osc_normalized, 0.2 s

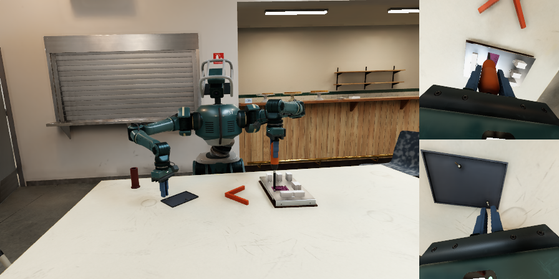R 500 -303 32, 0 0 -100, 86 -51 0, 9. L 542 193 204, 0 0 -100, -100 5 0, 34. Base. Camera 1565 -147 467, -98 6 -18, 6 100 -4

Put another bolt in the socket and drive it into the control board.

[0.000, 0.000, 0.000, 0.000, 0.000, 0.000, 0.83, -0.002, -0.005, -0.005, 0.000, 0.000, 0.000, 0.99, 0.000, 0.000, 0.000]
